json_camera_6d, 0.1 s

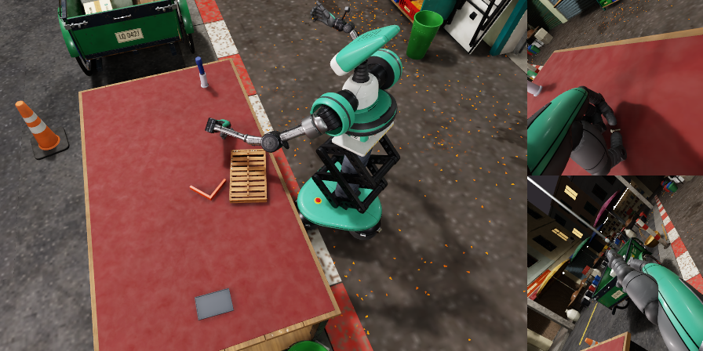R 271 -905 2108, -99 10 -9, -14 -83 53, 0, tips 64 96 80, 23 80 105, 5 84 111, -13 78 105, -32 68 91. L -206 -226 2072, 3 54 84, -33 80 -50, 3, tips 18 -34 106, 19 -60 108, 7 -43 74, -10 -40 66, -21 -39 59. Base. Camera 1579, -2 -56 -83
{"right": {"position": [0.271, -0.905, 2.108], "rotation": [0.024, -0.541, -0.841, -0.137, -0.835, 0.533], "gripper": 0.000, "thumb": [0.064, 0.096, 0.080], "index": [0.023, 0.080, 0.105], "middle": [0.005, 0.084, 0.111], "ring": [-0.013, 0.078, 0.105], "little": [-0.032, 0.068, 0.091]}, "left": {"position": [-0.206, -0.226, 2.072], "rotation": [0.944, 0.262, -0.202, -0.329, 0.803, -0.497], "gripper": 0.003, "thumb": [0.018, -0.034, 0.106], "index": [0.019, -0.060, 0.108], "middle": [0.007, -0.043, 0.074], "ring": [-0.010, -0.040, 0.066], "little": [-0.021, -0.039, 0.059]}, "base": [0.000, 0.000, 0.000]}

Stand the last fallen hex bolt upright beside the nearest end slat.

{"right": {"position": [0.271, -0.905, 2.108], "rotation": [0.026, -0.539, -0.842, -0.137, -0.836, 0.531], "gripper": 0.000, "thumb": [0.065, 0.096, 0.080], "index": [0.023, 0.079, 0.105], "middle": [0.005, 0.084, 0.111], "ring": [-0.013, 0.078, 0.105], "little": [-0.032, 0.068, 0.091]}, "left": {"position": [-0.207, -0.225, 2.074], "rotation": [0.944, 0.262, -0.203, -0.330, 0.803, -0.497], "gripper": 0.003, "thumb": [0.018, -0.034, 0.106], "index": [0.019, -0.060, 0.108], "middle": [0.007, -0.043, 0.074], "ring": [-0.010, -0.040, 0.065], "little": [-0.021, -0.039, 0.060]}, "base": [0.000, 0.000, 0.000]}
